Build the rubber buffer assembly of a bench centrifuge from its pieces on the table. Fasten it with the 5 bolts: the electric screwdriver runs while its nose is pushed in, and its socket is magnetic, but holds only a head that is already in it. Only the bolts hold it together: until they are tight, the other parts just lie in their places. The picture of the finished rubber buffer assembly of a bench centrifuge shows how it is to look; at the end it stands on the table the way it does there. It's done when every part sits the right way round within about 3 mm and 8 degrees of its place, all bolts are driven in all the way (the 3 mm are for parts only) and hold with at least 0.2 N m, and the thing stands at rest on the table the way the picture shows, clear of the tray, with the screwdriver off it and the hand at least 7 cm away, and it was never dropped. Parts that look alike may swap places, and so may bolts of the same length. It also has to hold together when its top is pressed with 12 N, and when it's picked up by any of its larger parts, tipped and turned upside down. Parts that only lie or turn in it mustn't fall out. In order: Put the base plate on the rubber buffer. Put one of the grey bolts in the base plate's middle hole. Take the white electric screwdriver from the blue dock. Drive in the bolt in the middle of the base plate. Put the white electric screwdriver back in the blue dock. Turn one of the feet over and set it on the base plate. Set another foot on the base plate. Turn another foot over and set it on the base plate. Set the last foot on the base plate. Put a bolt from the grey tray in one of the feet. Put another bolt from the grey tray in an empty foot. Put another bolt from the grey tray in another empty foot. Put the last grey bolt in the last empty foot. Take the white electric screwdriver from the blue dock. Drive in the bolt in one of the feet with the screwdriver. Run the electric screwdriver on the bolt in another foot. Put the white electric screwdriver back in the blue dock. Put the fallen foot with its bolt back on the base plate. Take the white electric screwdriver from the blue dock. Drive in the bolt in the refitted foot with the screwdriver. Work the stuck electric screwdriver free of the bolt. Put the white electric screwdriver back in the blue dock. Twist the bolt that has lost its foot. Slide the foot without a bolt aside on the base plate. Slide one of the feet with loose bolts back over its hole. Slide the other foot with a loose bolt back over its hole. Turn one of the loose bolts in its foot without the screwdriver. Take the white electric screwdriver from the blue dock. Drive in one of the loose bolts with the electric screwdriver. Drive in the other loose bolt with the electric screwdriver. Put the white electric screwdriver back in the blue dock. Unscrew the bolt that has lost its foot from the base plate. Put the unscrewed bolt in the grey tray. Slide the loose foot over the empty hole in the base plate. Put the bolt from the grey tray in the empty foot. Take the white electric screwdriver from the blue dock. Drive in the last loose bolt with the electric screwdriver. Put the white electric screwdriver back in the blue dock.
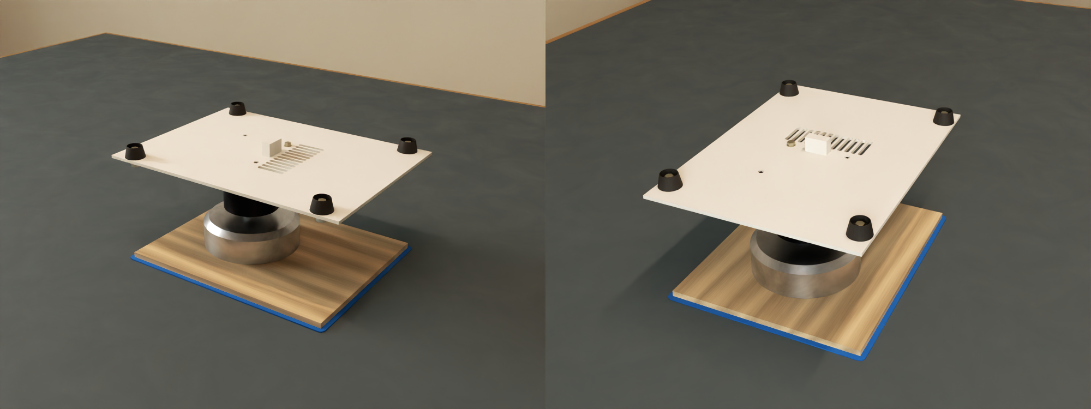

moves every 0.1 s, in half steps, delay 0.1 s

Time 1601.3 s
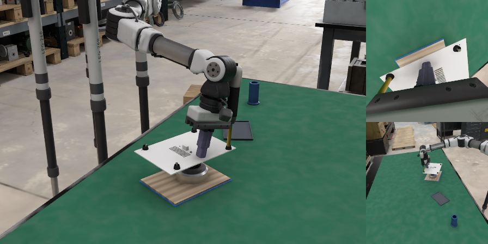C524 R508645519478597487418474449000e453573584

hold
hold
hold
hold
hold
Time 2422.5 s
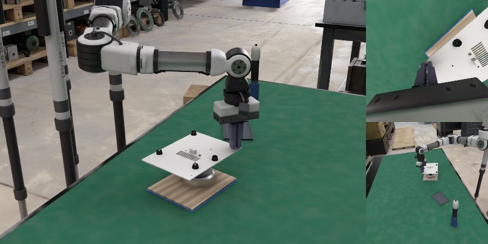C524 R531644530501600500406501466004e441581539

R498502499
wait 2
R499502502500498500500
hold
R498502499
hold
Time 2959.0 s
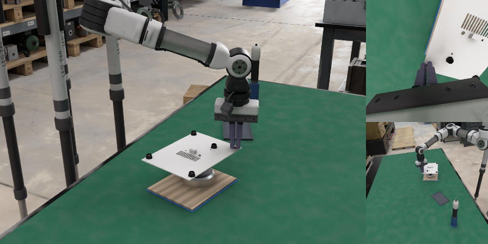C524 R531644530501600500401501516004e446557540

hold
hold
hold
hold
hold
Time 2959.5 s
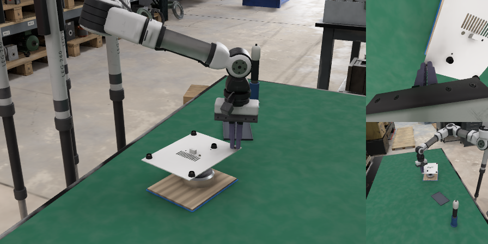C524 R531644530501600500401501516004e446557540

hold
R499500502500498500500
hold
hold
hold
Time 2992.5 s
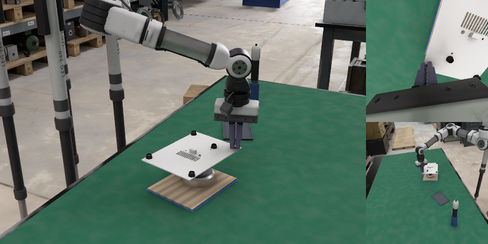C524 R531645530500600500402500517004e446557540

hold
hold
R504502501501498498500
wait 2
R503502502
R503502502501498498500
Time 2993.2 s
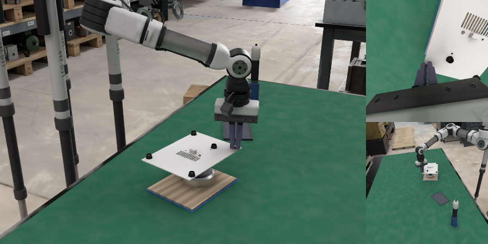C524 R531645530500600500401500517004e446557540

hold
hold
hold
R502502501500498500500
hold
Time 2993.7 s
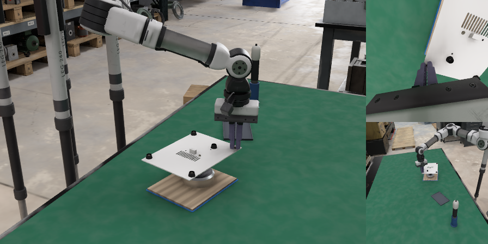C524 R531645530500600500401500516004e446557540

hold
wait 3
R502502501500498500500
hold
hold
R503502500
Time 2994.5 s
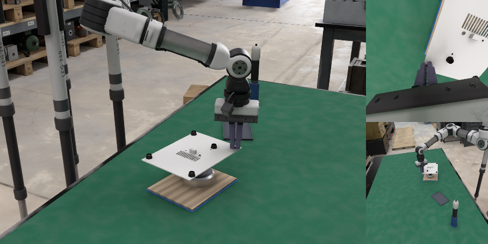C524 R531645530500600500401500515004e446557540

hold
R503502500500498497500
R502502501
hold
R502502501500498500500
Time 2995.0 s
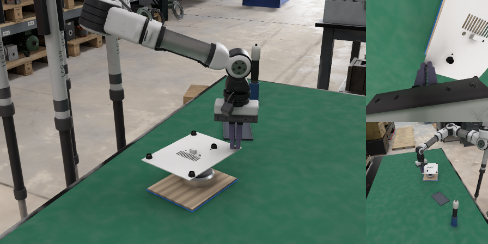C524 R531645530501600500401501514004e446557540

hold
hold
hold
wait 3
R503502500500498500500
hold
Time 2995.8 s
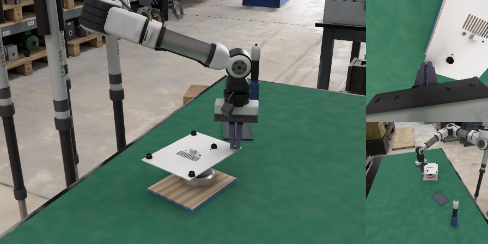C524 R531645530501600500401501514004e446557540

hold
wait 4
R503502500500498500500
hold
hold
hold
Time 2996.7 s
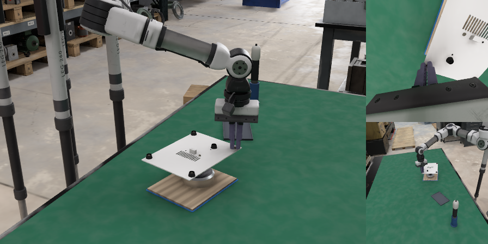C524 R531645530500600500401500512004e446557540

R502500501
R503502502500498497500
hold
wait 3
R503502502500498500500
hold
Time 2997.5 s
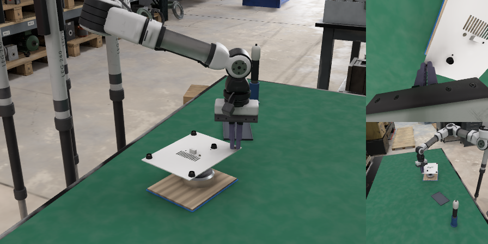C524 R531645530501600500401501511004e446557540

hold
hold
R502502501
hold
hold
R502502501500498500500
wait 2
R502500501
hold
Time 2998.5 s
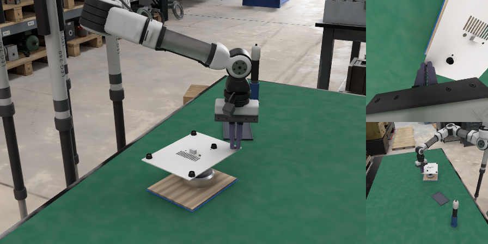C524 R531645530500600500401500510004e446557540

R502500501500498500500
hold
hold
hold
hold
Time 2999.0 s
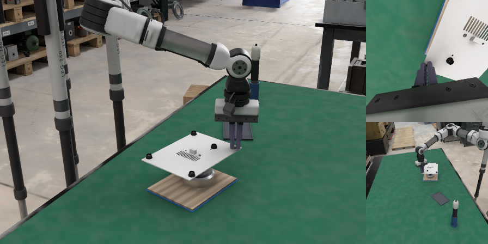C524 R531645530500600500400500510004e446557540

R502500501500498500500
hold
hold
hold
R502500501501498498500
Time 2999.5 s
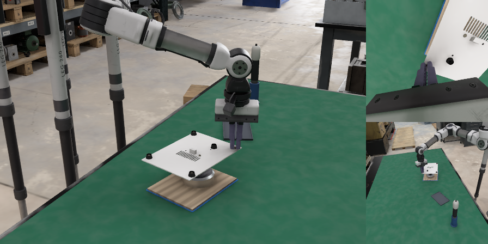C524 R531645530500600500400500509004e446557540

hold
hold
R500502500500498500500
hold
hold
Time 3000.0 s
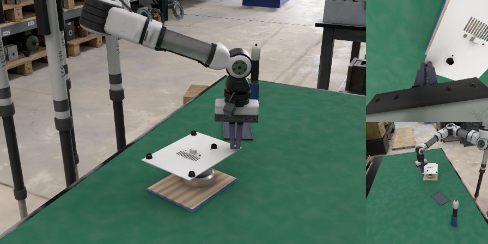C524 R531645530500600500400500508004e446557540

hold
hold
hold
hold
hold
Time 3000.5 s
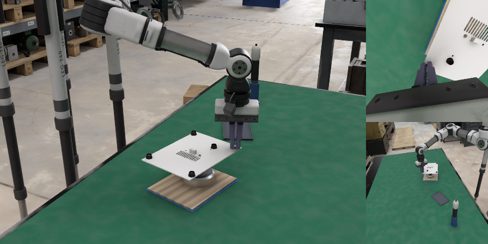C524 R531645530500600500400500508004e446557540

hold
hold
hold
hold
R503502500500498500500
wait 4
R500500500
hold
R500500500501498498500
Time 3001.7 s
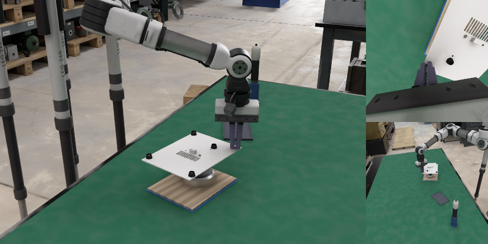C524 R531645530500600500400500507004e446557540

hold
R503500500500498500500
R500500500500498500500
hold
R502502501
